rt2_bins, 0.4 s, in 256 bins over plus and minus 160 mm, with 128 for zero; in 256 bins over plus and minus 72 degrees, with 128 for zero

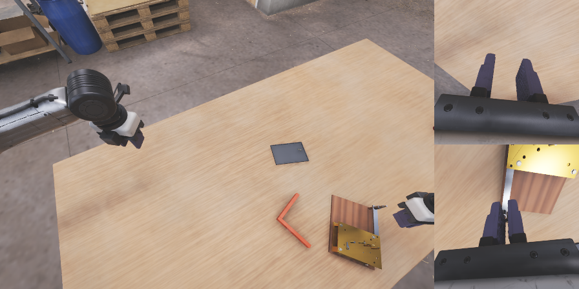R 282 -556 141, -21 2 -98, 1 100 2, 8. L 451 251 279, 0 1 -100, -12 -99 -1, 32. Base. Head 2 62. Camera 224 2 696, 47 2 -88, 3 -100 0

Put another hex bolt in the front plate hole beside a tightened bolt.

0 114 127 127 128 106 167 255 128 128 128 128 128 128 168 128 128 128 128 128
